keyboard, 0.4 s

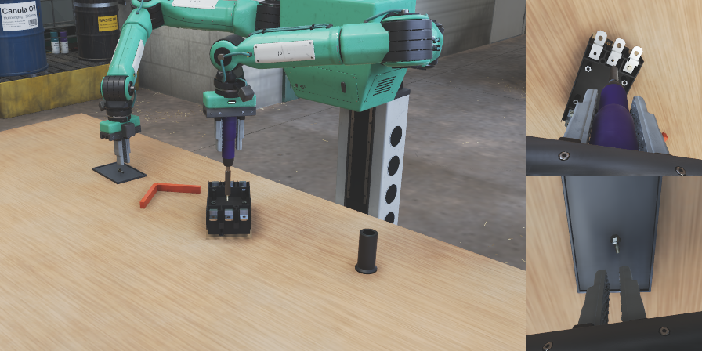R -396 668 1807, 2 100 -2, 63 0 77, 12. L -73 491 1432, -2 100 1, -97 -2 -26, 35. Camera 1479, 0 37 93, 100 -1 0

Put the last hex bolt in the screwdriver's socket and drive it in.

R> a3 f14 w7 j1 z10 L> a1 f12 q1 l1 x34
